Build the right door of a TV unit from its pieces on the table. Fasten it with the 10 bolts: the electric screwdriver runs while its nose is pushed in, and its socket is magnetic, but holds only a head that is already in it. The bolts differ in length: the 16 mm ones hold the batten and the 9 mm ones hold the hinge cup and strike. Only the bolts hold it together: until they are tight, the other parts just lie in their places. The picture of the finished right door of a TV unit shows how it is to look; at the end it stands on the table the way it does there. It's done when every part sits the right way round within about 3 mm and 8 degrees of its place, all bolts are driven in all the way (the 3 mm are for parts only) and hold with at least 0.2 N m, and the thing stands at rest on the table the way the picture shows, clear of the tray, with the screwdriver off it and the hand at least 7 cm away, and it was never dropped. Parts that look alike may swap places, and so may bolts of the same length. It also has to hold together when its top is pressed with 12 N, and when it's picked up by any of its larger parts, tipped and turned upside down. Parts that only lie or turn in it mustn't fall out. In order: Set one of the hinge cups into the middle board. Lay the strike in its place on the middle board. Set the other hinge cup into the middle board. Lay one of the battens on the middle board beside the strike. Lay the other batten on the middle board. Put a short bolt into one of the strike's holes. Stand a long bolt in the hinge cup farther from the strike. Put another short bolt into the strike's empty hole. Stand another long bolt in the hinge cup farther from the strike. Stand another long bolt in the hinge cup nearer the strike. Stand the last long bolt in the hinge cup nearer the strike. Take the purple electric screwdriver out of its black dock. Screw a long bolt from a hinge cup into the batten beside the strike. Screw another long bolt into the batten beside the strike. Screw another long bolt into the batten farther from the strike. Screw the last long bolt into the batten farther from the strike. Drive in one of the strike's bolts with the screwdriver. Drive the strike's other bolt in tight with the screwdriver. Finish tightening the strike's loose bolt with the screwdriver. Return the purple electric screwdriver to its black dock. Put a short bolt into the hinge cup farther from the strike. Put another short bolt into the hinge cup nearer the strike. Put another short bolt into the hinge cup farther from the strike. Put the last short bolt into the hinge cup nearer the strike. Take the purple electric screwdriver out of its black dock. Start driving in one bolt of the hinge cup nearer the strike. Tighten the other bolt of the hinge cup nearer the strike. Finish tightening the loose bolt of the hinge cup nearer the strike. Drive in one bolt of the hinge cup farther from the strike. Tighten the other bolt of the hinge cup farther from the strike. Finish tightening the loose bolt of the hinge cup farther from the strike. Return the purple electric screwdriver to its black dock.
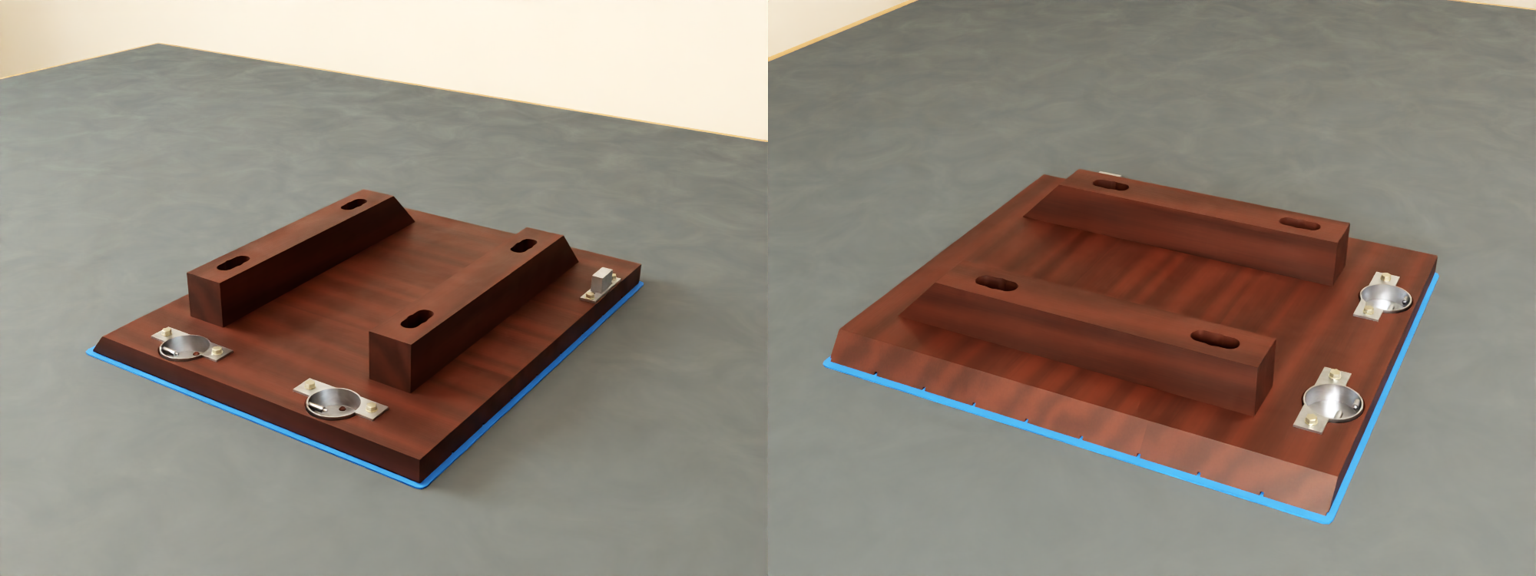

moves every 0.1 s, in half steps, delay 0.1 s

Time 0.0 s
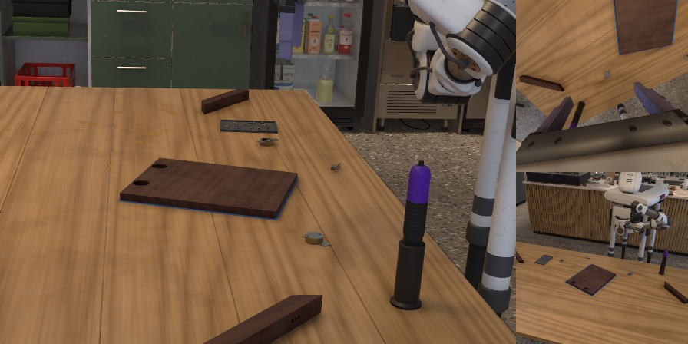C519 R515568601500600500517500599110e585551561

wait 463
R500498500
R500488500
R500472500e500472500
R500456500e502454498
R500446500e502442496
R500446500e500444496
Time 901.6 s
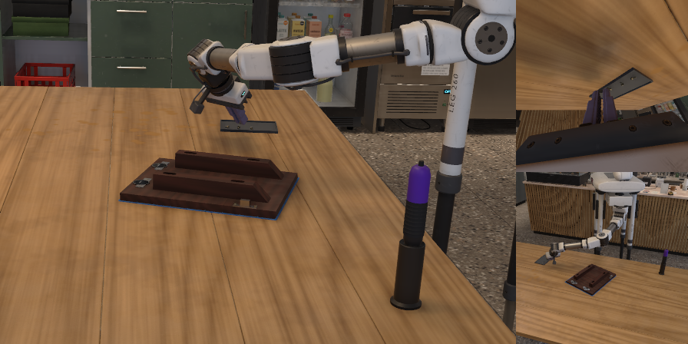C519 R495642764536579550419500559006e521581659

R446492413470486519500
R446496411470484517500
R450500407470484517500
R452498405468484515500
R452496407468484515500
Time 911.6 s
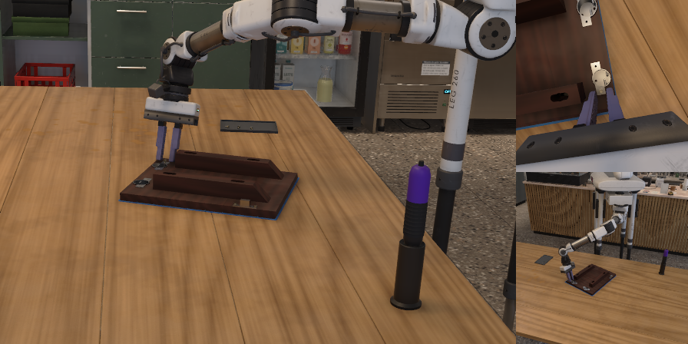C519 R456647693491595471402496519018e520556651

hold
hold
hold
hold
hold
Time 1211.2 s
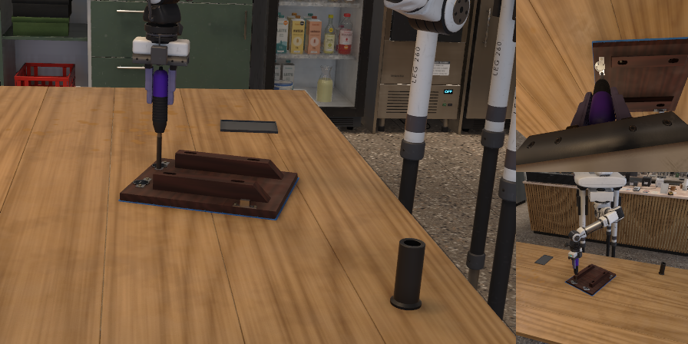C519 R454612682499600500600501498032e530531638

hold
hold
hold
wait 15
R502512500
R502502500
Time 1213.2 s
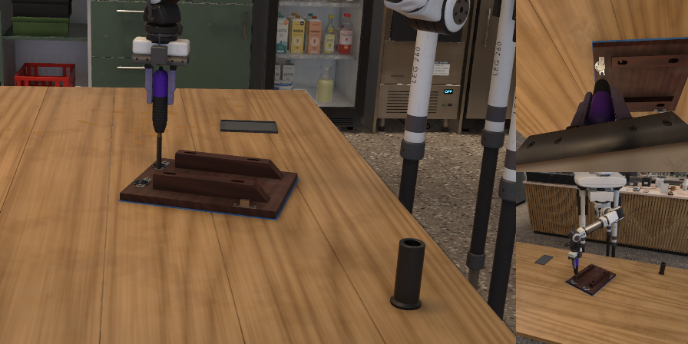C519 R454612682499600500600501498032e530531638

R504490498
R506474494500502498500
R519466476500508498500
R539462451500516498500e543494459
R551466433500522500500e561504441
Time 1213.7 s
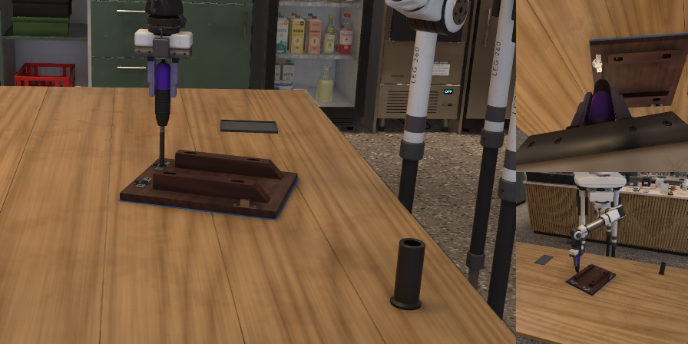C519 R456607679500600500600500494032e533528637

R554466425500526500500
R556464425500528500500e573504444
R558462427500528500500e575512446
R558464423500528498500
R554464419500526498500
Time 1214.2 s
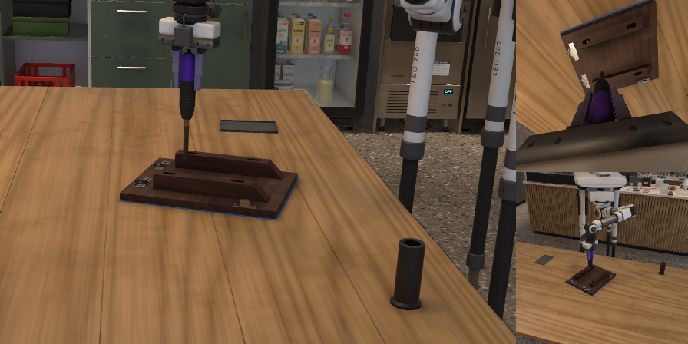C519 R471598660499600500596501470032e551529622

R552464419500526498500
R552464419500528500500
R554466421500528500500
R556466423500528500500
R558468425500528500500
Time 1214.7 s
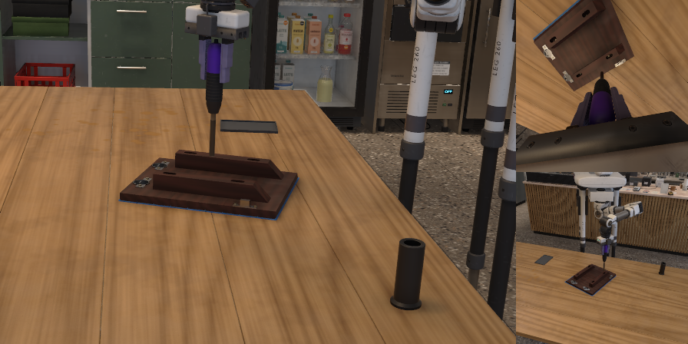C519 R485589638499600500585501448032e570527614

R560468423500528500500
R560470423500528498500
R562472421500528498500
R562474421500528500500
R564476419498528500500
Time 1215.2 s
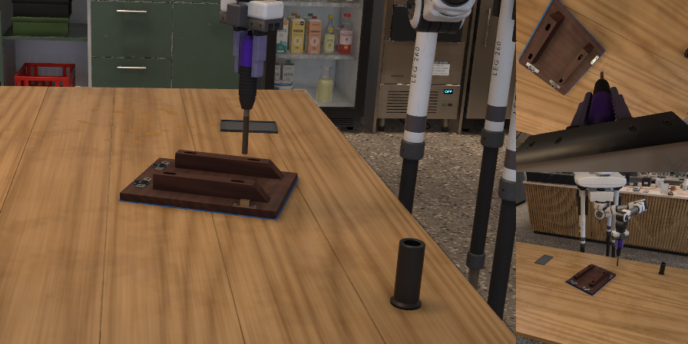C519 R501581618500600501569501428032e589527611

R566482421498528500500e562516497
R568492421500528500500
R570498420500530500500
R568498421500530500500e554500507
R568498425500530498500
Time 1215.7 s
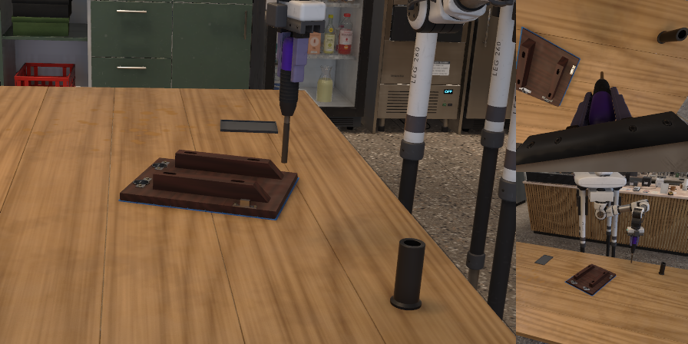C519 R518579597499600500548501412032e606531610

R568500423500528498500
R566502423500528500500
R564502423500530500500
R564502425500530500500
R566502425500530500500
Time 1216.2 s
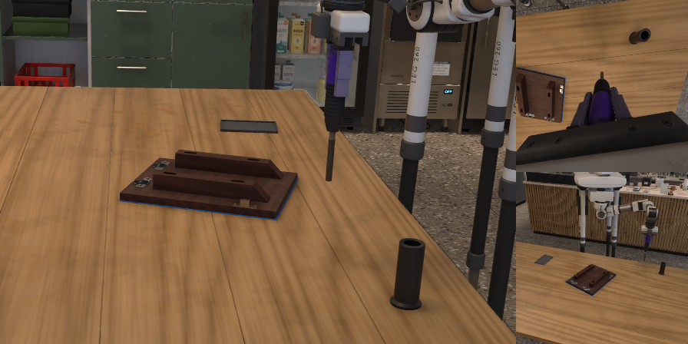C519 R535579577500600501523501403032e617534611

R568502423498530500500
R568502425498530500500
R568502427500528500500
R566502429500528500500
R561506435500526500500
